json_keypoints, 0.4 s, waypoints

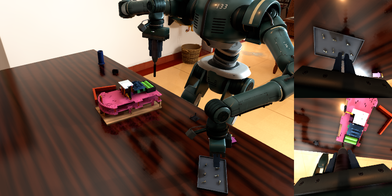R 380 -74 271, 0 0 -100, 34 -94 0, 31. L 488 388 37, -8 11 -99, -78 -63 -1, 9. Base. Camera 1031 685 634, -53 -67 -51, -78 62 0
{"right": {"points": [379.9, -74.1, 391.3, 371.2, -49.7, 271.3, 388.9, -97.9, 271.2]}, "left": {"points": [497.6, 374.7, 155.4, 477.0, 379.1, 36.3, 499.7, 397.4, 36.7]}, "base": [0.0, 0.0, 0.000]}

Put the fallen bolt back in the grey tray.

{"right": {"points": [411.7, 14.4, 374.9, 408.8, 24.4, 254.9, 415.7, 5.4, 254.9]}, "left": {"points": [509.5, 377.1, 169.0, 498.4, 371.2, 48.7, 509.8, 398.5, 50.0]}, "base": [-0.1, -0.2, 0.000]}
